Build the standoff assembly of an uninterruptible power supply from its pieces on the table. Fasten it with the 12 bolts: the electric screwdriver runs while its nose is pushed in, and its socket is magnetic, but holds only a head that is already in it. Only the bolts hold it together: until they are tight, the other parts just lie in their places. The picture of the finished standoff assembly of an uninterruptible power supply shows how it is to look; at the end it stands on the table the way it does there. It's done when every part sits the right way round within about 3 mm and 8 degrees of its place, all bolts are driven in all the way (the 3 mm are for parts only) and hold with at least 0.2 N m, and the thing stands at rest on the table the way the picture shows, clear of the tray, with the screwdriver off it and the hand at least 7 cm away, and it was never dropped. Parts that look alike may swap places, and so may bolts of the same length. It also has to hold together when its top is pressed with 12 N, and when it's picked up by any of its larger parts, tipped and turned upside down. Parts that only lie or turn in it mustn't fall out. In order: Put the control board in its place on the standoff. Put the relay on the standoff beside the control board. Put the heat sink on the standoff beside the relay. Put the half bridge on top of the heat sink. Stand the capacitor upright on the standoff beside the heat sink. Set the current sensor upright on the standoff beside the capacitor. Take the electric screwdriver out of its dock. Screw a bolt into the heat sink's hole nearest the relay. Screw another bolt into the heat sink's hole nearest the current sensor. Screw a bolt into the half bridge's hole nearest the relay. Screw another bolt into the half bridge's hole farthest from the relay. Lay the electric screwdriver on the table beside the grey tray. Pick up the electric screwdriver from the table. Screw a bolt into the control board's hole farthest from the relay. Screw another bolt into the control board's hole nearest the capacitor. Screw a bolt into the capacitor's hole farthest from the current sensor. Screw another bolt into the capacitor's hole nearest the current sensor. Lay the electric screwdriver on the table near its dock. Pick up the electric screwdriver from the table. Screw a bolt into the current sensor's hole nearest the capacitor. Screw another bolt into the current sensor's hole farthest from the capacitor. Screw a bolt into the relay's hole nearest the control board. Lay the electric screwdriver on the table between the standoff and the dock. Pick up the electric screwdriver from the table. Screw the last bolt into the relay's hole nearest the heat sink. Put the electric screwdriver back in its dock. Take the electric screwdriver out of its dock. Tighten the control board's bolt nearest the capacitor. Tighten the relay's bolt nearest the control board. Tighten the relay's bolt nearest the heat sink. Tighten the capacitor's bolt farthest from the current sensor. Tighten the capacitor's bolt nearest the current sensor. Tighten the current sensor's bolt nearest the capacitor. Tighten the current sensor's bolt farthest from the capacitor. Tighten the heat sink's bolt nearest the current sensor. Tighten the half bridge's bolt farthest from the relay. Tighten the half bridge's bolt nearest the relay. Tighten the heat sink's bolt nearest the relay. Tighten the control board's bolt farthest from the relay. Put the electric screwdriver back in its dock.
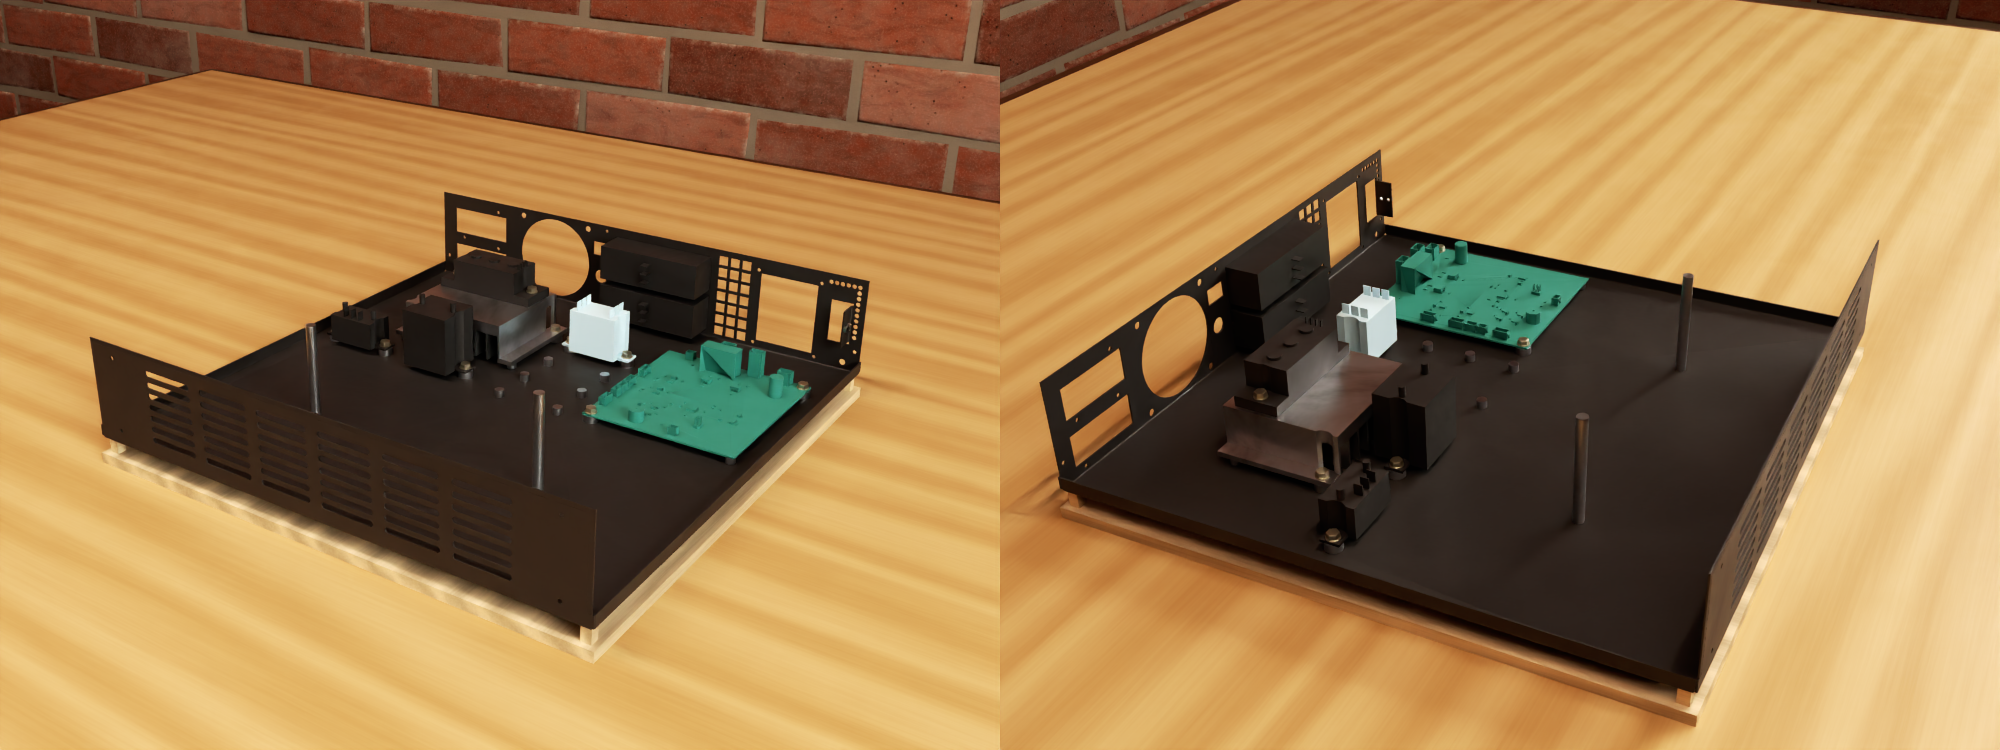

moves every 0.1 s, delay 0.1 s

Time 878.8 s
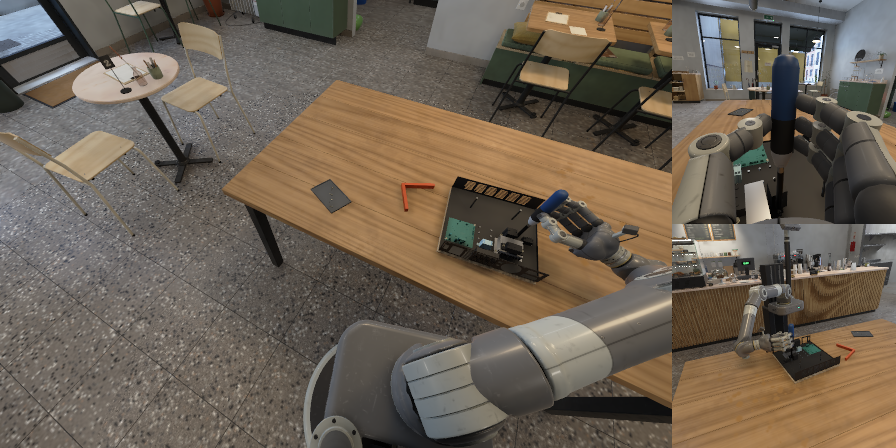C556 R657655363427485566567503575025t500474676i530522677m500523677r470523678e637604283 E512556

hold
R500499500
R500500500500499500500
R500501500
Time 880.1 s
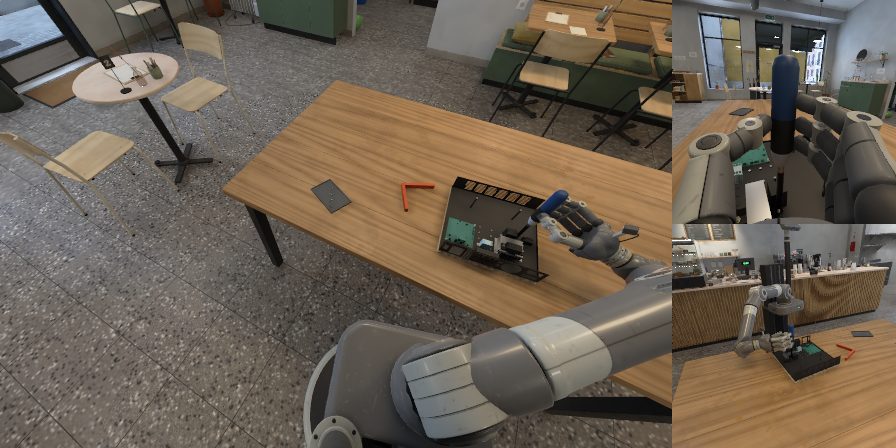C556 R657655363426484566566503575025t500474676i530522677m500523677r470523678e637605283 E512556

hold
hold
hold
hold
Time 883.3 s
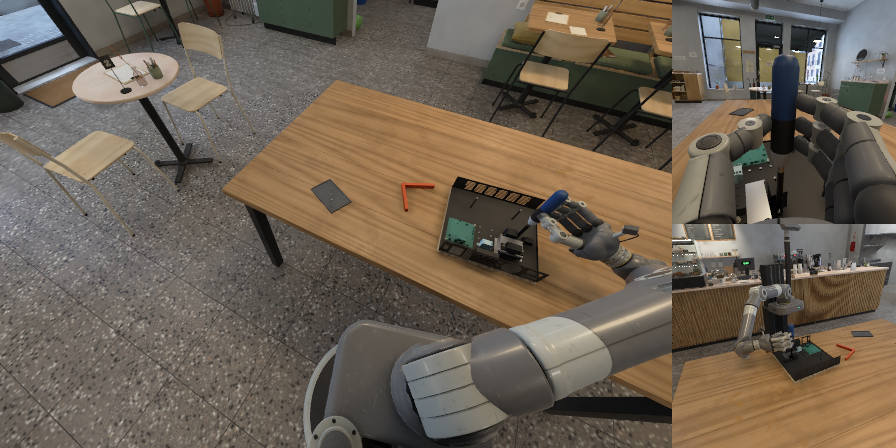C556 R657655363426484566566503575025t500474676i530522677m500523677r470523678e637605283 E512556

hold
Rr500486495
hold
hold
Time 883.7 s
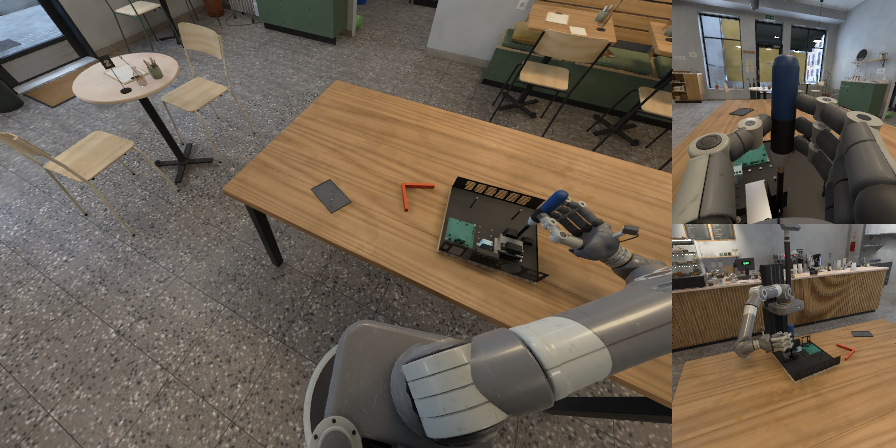C556 R657655363426484566566503575025t500474676i530522677m500523677r470523678e637605283 E512556

hold
hold
hold
hold
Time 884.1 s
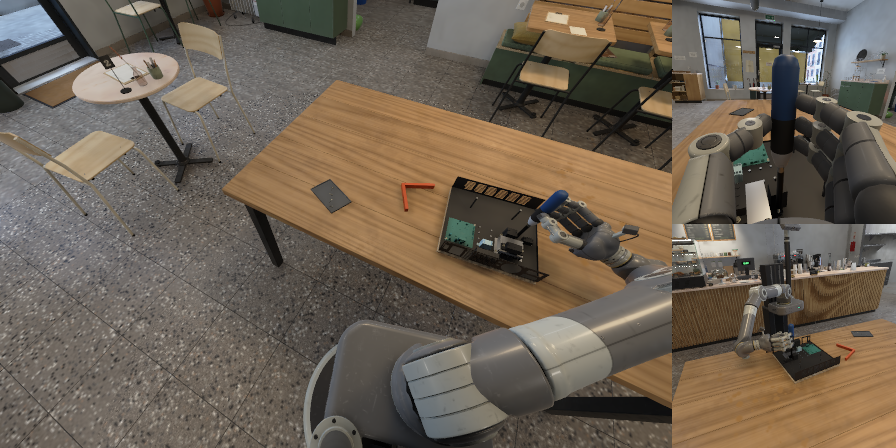C556 R657655363426484566566503575025t500474676i530522677m500523677r470523678e637605283 E512556

hold
hold
hold
hold
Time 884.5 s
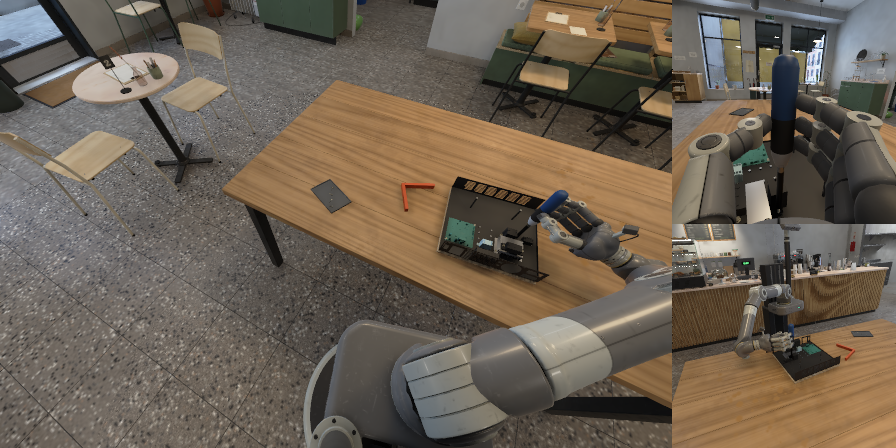C556 R657655363426484566566503575025t500474676i530522677m500523677r470523678e637605283 E512556

hold
hold
hold
hold
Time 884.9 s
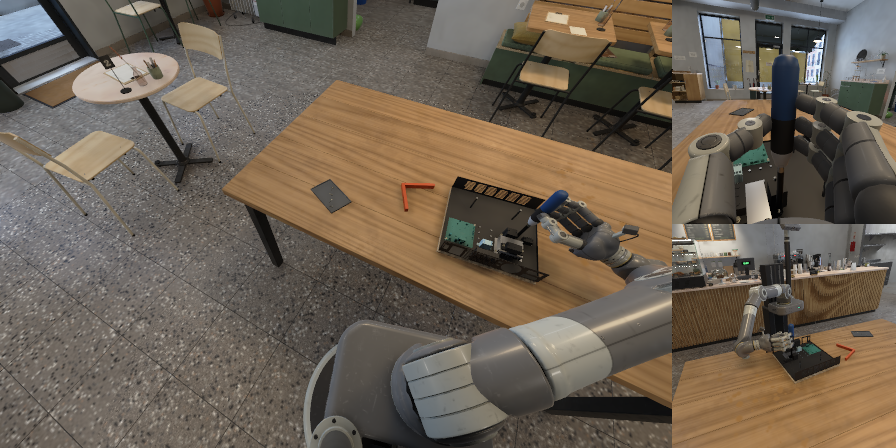C556 R657655363426484566566503575025t500474676i530522677m500523677r470523678e637605283 E512556

hold
hold
hold
hold
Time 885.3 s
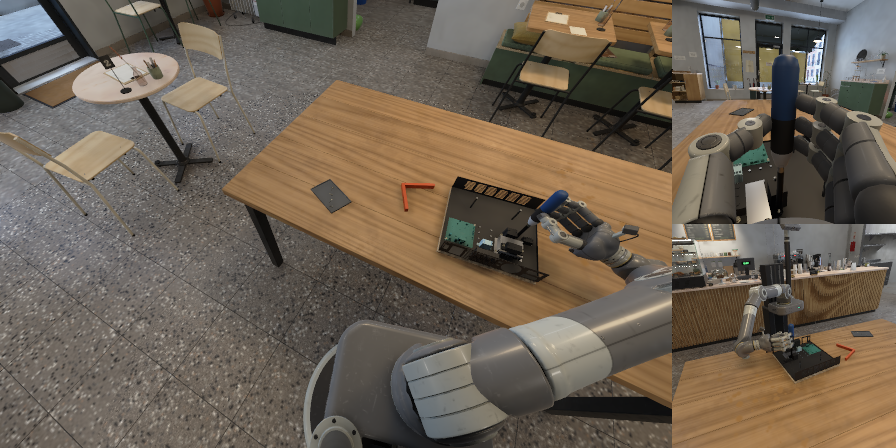C556 R657655363426484566566503575025t500474676i530522677m500523677r470523678e637605283 E512556

hold
hold
hold
hold
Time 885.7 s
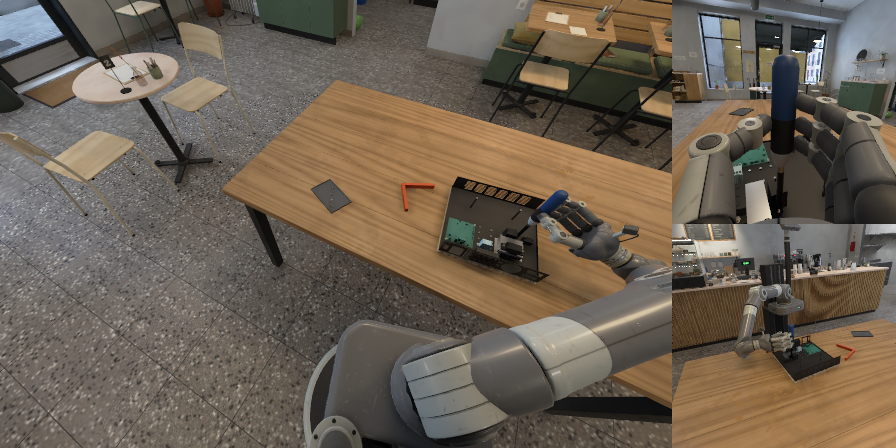C556 R657655363426484566566503575025t500474676i530522677m500523677r470523678e637605283 E512556

hold
hold
hold
hold
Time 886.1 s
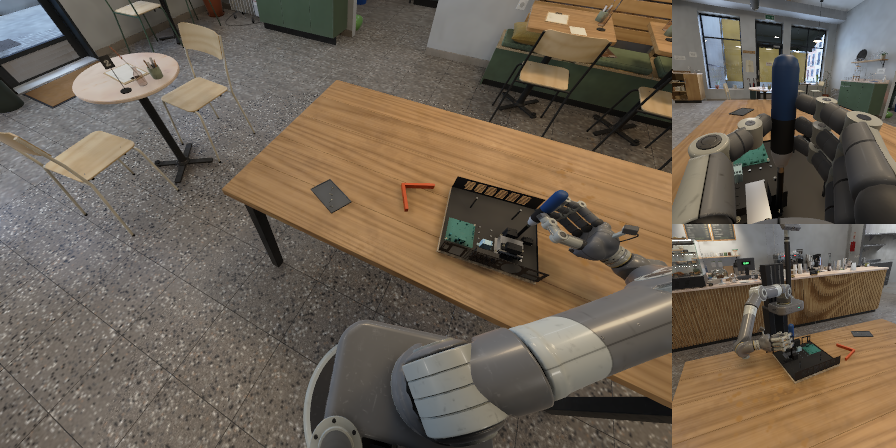C556 R657655363426484566566503575025t500474676i530522677m500523677r470523678e637605283 E512556

hold
hold
hold
hold
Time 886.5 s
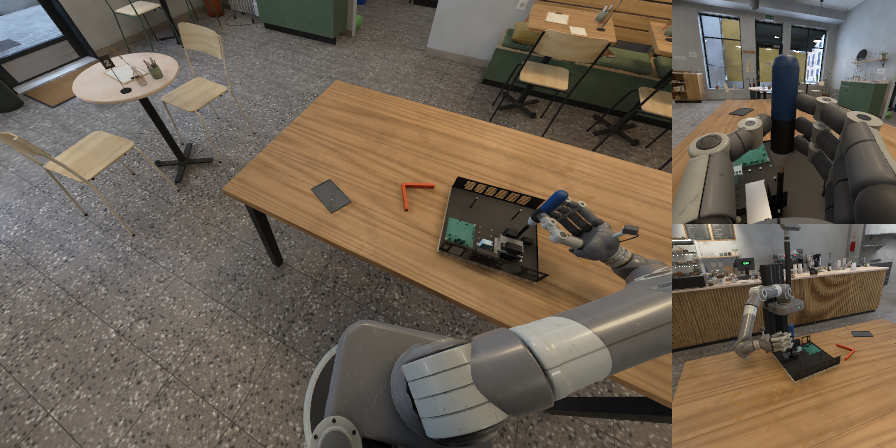C556 R657655363426484566566503575025t500474676i530522677m500523677r470523678e637605283 E512556

hold
hold
hold
hold
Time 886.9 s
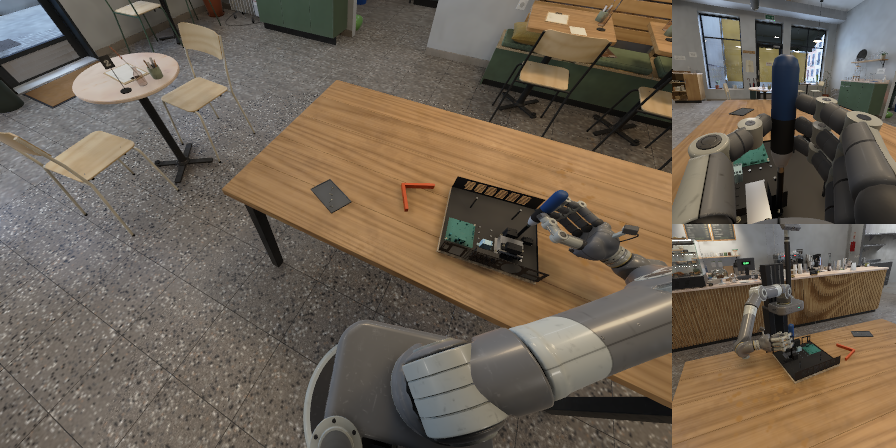C556 R657655363426484566566503575025t500474676i530522677m500523677r470523678e637605283 E512556

hold
hold
hold
hold
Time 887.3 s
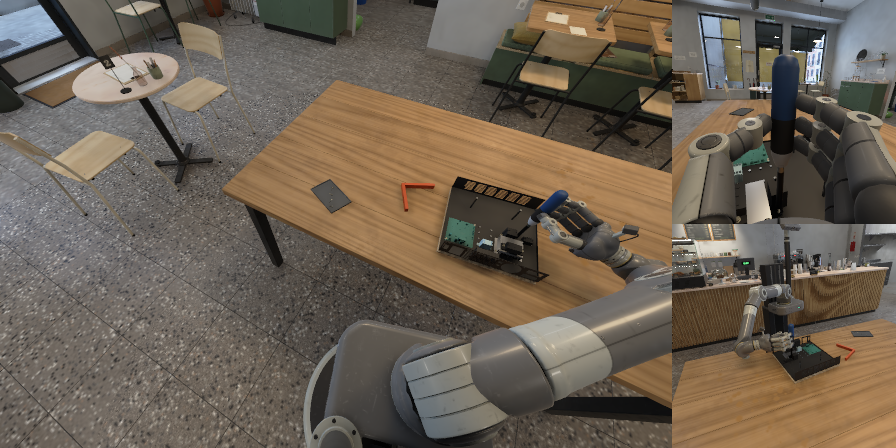C556 R657655363426484566566503575025t500474676i530522677m500523677r470523678e637605283 E512556

hold
hold
hold
hold
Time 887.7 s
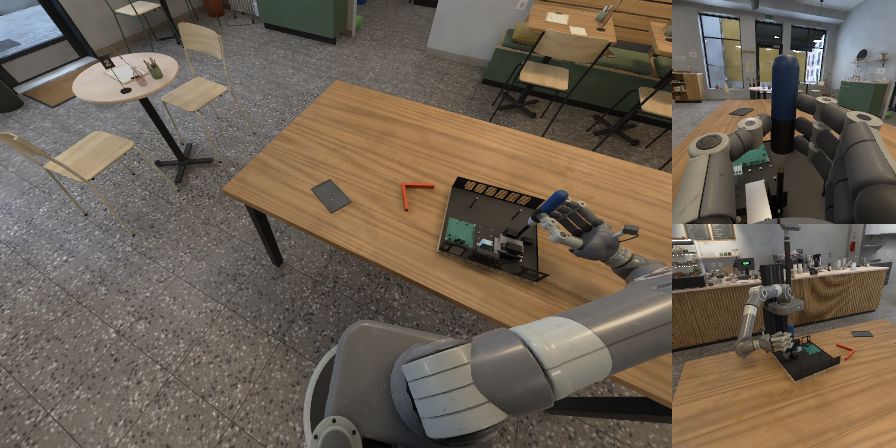C556 R657655363426484566566503575025t500474676i530522677m500523677r470523678e637605283 E512556

hold
hold
hold
hold
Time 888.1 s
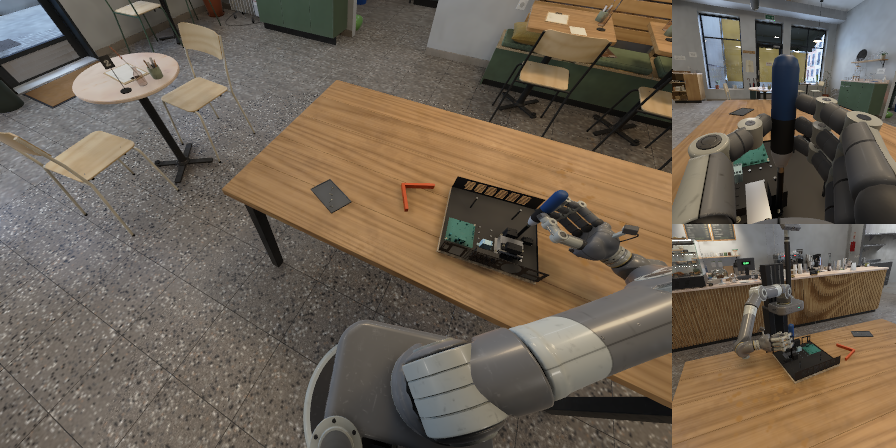C556 R657655363426485566566503575025t500474676i530522677m500523677r470523678e637605283 E512556

hold
hold
hold
R500500500
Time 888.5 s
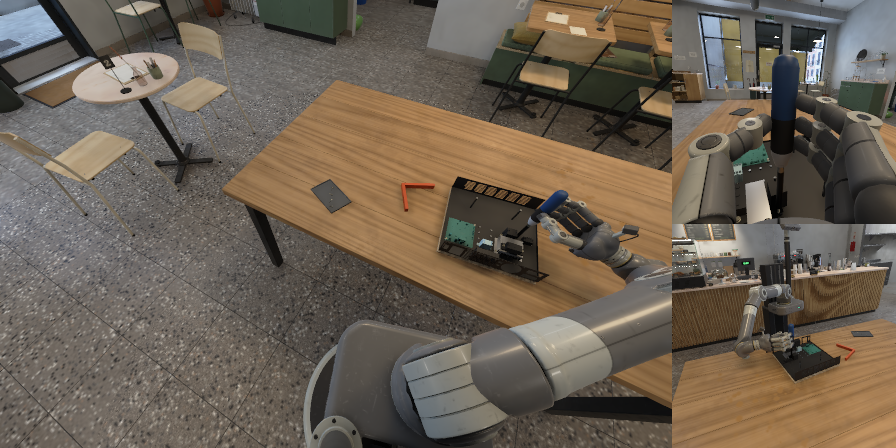C556 R657655363426485566566503575025t500474676i530522677m500523677r470523678e637605283 E512556

R500498500
R500495500
R500492500
R500492500
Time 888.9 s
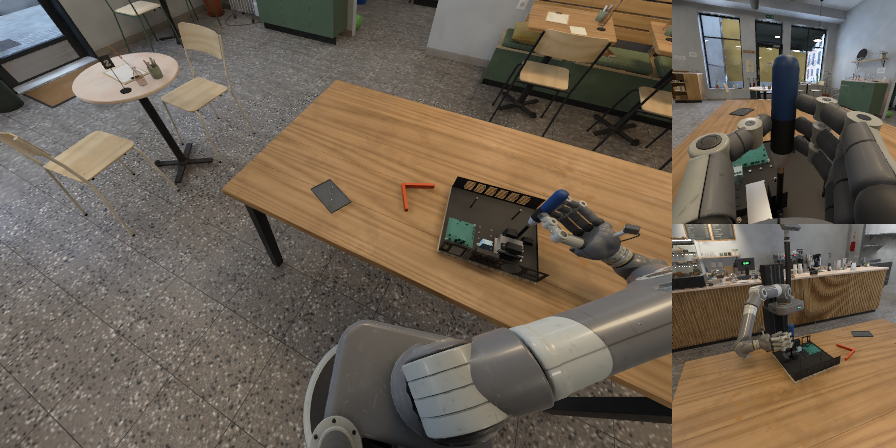C556 R657654363426485566566503575025t500474676i530522677m500523677r470523678e636604283 E512556

R500494500
hold
hold
hold
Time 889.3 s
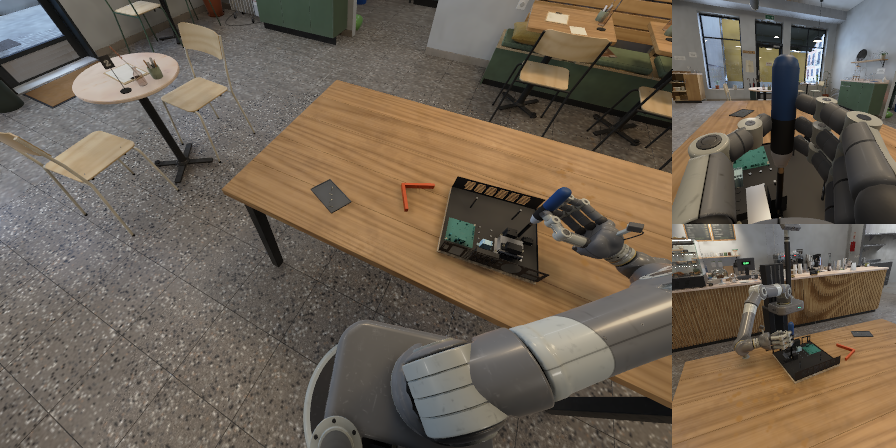C556 R657652363426485566566503575025t500474676i530522677m500523677r470523678e636603283 E512556

hold
hold
R499499500
hold
hold
R500499500
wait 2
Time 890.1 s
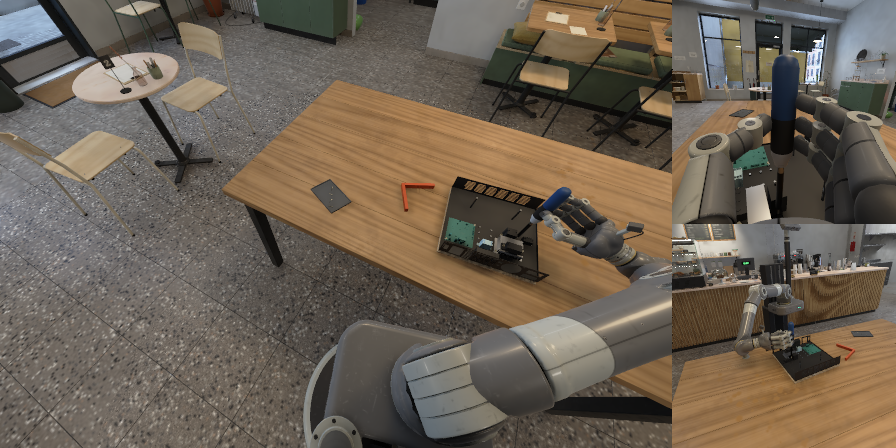C556 R657652363426485566566503575025t500474676i530522677m500523677r470523678e636603283 E512556

hold
hold
hold
hold
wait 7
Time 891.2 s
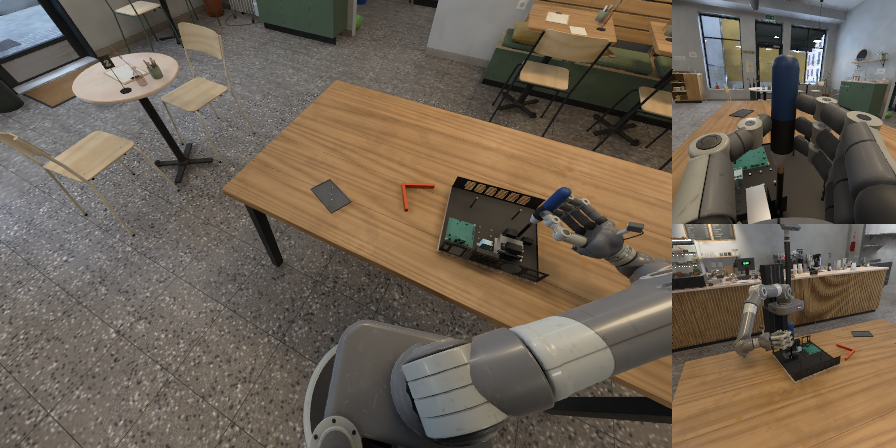C556 R657652363426485566566503575025t500474676i530522677m500523677r470523678e636603283 E512556

hold
hold
hold
hold
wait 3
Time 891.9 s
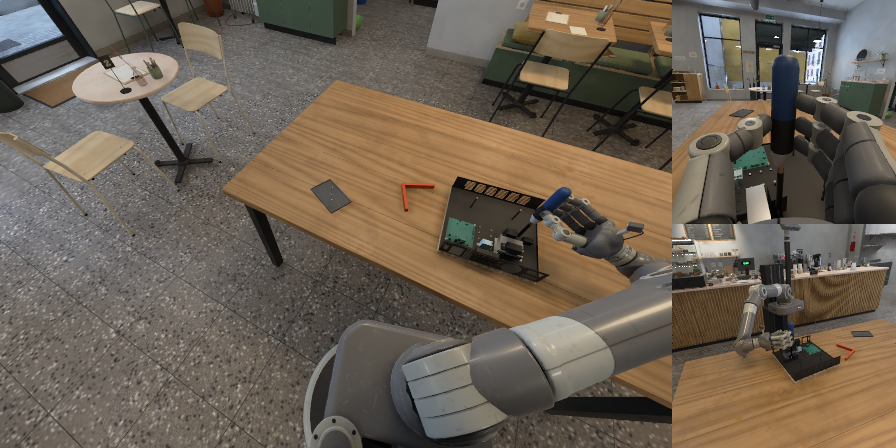C556 R657652363426485566566503575025t500474676i530522677m500523677r470523678e636603283 E512556

hold
hold
hold
hold
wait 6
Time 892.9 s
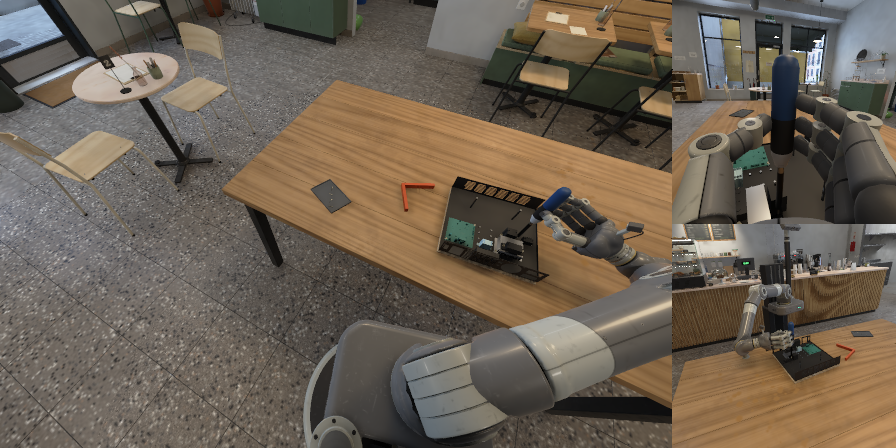C556 R657652363426485566566503575025t500474676i530522677m500523677r470523678e636603283 E512556

hold
hold
hold
hold
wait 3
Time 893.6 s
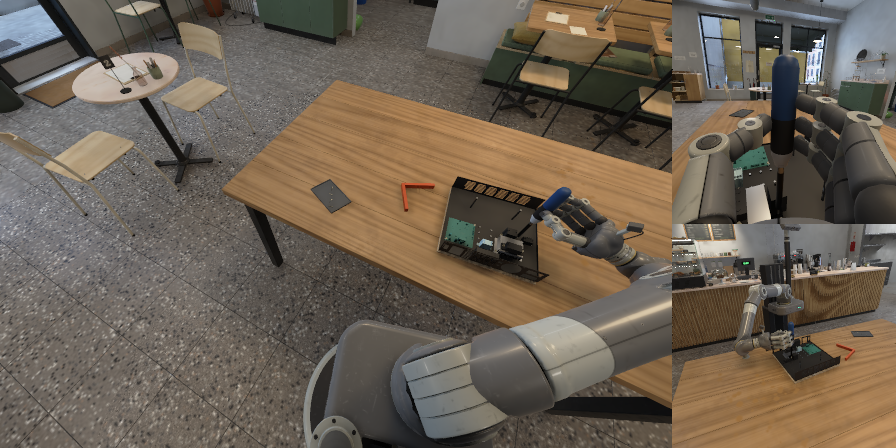C556 R657652363426485566566503575025t500474676i530522677m500523677r470523678e636603283 E512556

hold
hold
hold
hold
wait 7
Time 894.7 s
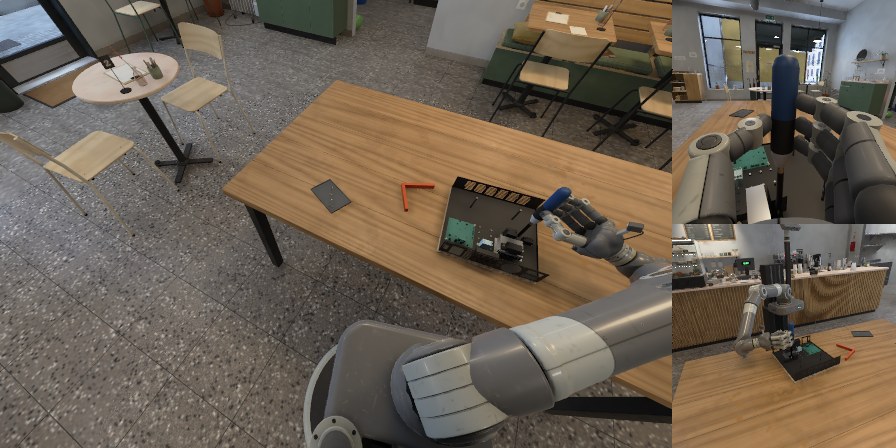C556 R657652363426485566566503575025t500474676i530522677m500523677r470523678e636603283 E512556

hold
hold
hold
hold
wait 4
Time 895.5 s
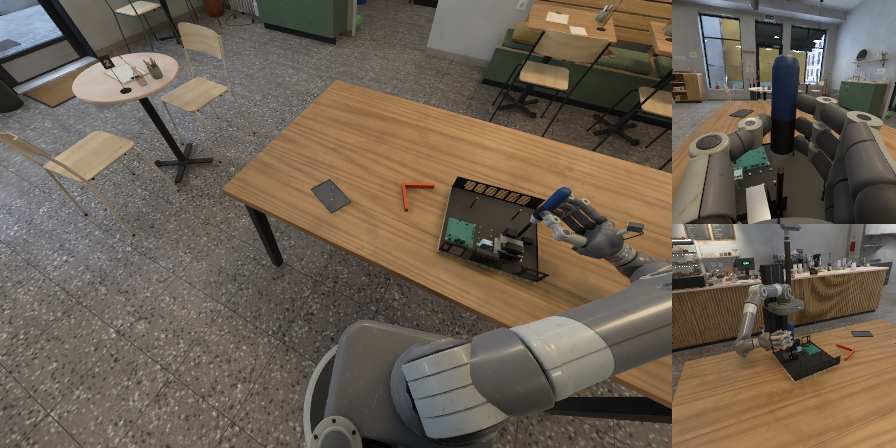C556 R657652363426485566566503575025t500474676i530522677m500523677r470523678e636603283 E512556

hold
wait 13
R500501500
R501503500502500501500
R502504500502501502500
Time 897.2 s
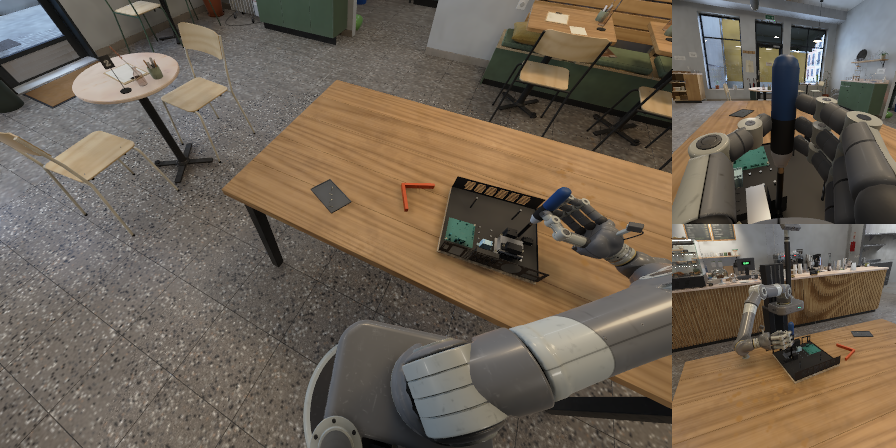C556 R657653363426484565566503575025t500474676i530522677m500523677r470523678e637605283 E512556

R501504500
R500503500501500501500e500505503
R499503500
R500503500
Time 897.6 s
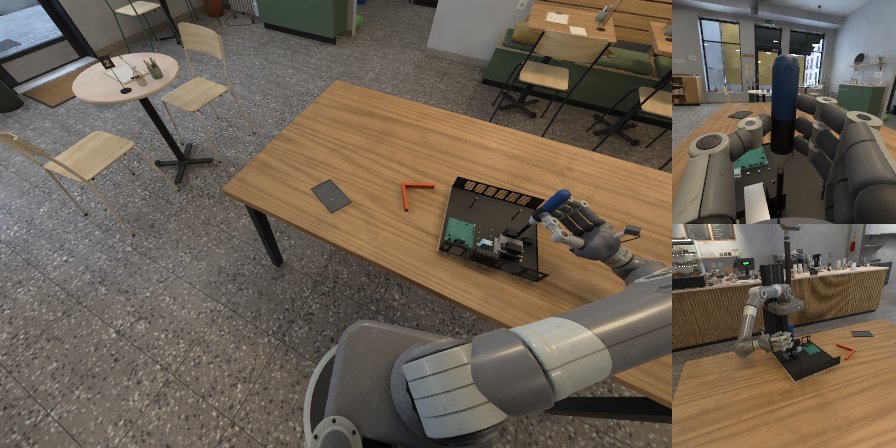C556 R658655363427481566566503575025t500474676i530522677m500523677r470523678e637607283 E512556

R500502499
hold
hold
hold
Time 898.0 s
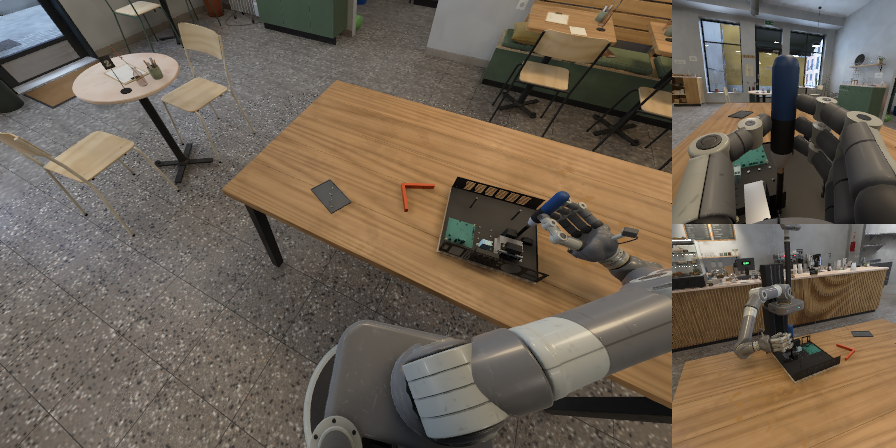C556 R658656363427481566566503575025t500474676i530522677m500523677r470523678e637608283 E512556

hold
hold
hold
hold
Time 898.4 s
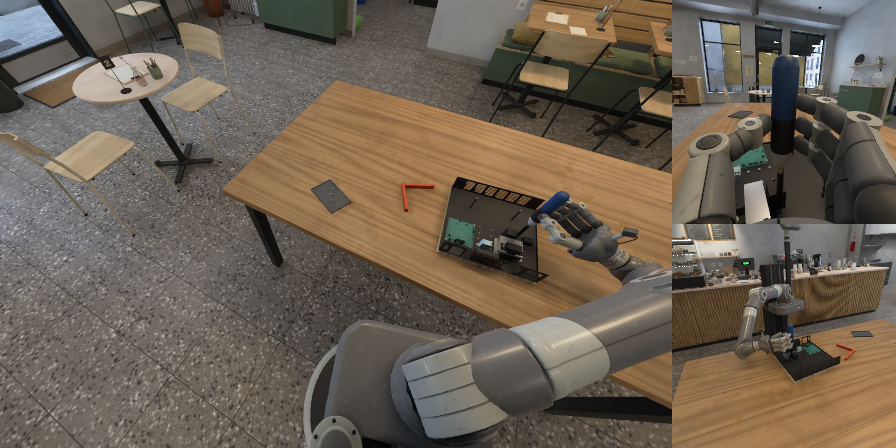C556 R658656363427481566566503575025t500474676i530522677m500523677r470523678e637608283 E512556

hold
hold
hold
hold
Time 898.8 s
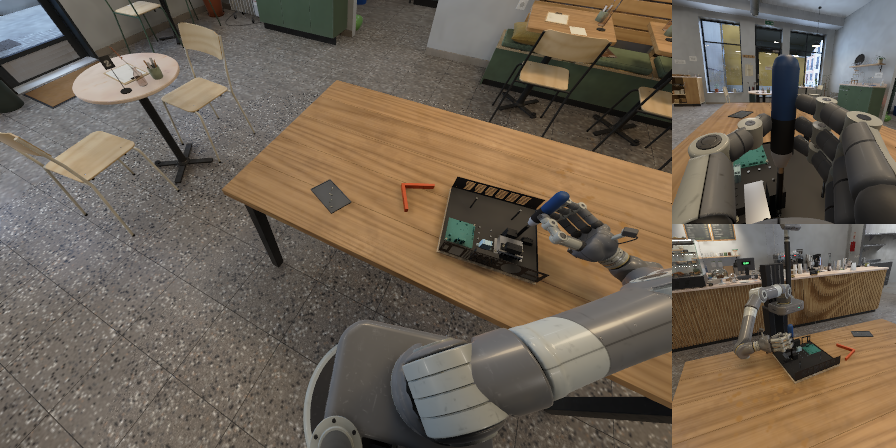C556 R658656363427481566566503575025t500474676i530522677m500523677r470523678e637608283 E512556

hold
hold
hold
hold
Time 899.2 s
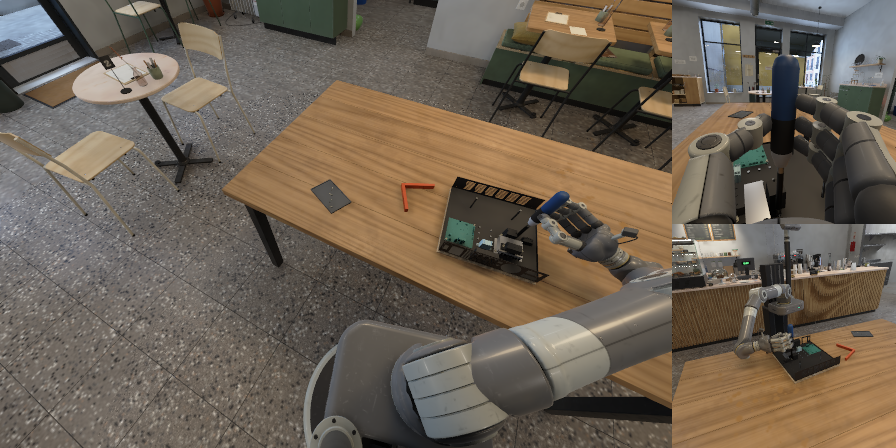C556 R658656363427481566566503575025t500474676i530522677m500523677r470523678e637608283 E512556

hold
R499500500
R499501500
R500501500
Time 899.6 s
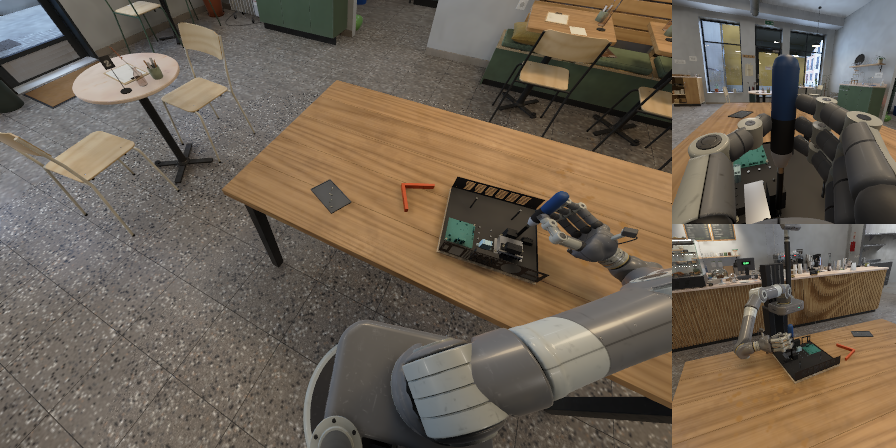C556 R657656363427481566566503575025t500474676i530522677m500523677r470523678e637608283 E512556

R500501500
R500502500
R500502501
R500501501
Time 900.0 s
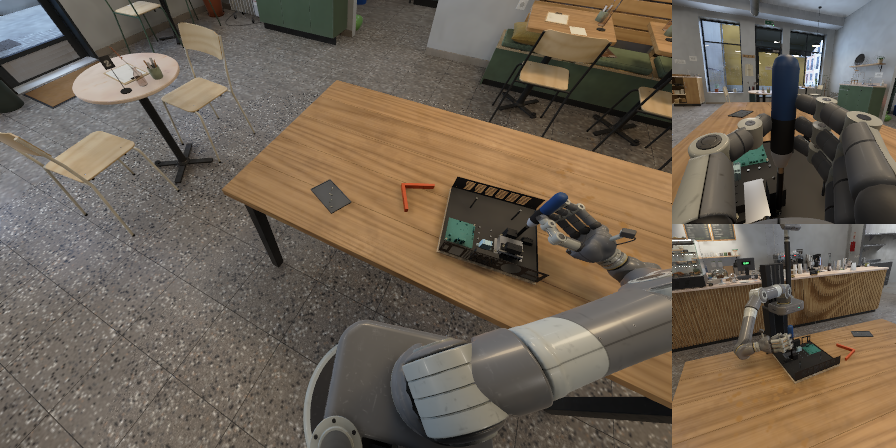C556 R658657363427481566566503575025t500474676i530522677m500523677r470523678e637609283 E512556

R499501500
hold
hold
hold
hold
hold
hold
hold
Rr500487496
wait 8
R500499501
R500498501
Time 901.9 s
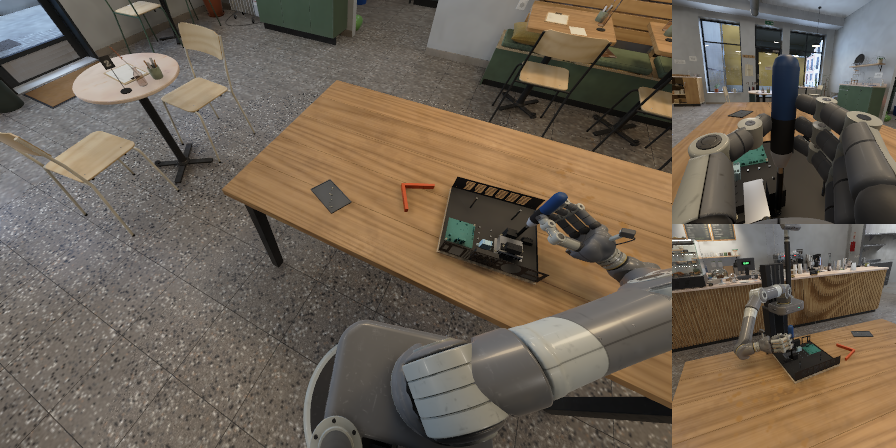C556 R658657363427481566566503575025t500474676i530522677m500523677r470523678e637609283 E512556

hold
R500499500
R500500500
R500501500
